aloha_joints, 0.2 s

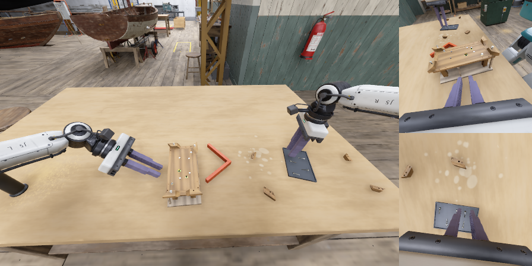R joints 105 54 -123 79 -76 71 -53, 519 -396 800, 0 1 -100, 96 -29 0, 26. L joints 77 59 -97 95 -46 54 -82, 441 140 804, -7 -76 -65, -100 9 0, 20. Torso joints 280. Base. Camera 153 -3 1255, 73 -2 -68, -3 -100 0
[1.348, 1.031, -1.696, 1.663, -0.803, 0.940, -1.437, 0.16, 1.840, 0.936, -2.149, 1.373, -1.321, 1.248, -0.933, 0.20, 0.280, 0.000, 0.000, 0.000]

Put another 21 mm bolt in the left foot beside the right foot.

[1.347, 1.030, -1.696, 1.662, -0.802, 0.940, -1.438, 0.16, 1.840, 0.938, -2.152, 1.372, -1.330, 1.247, -0.933, 0.20, 0.280, 0.000, 0.000, 0.000]
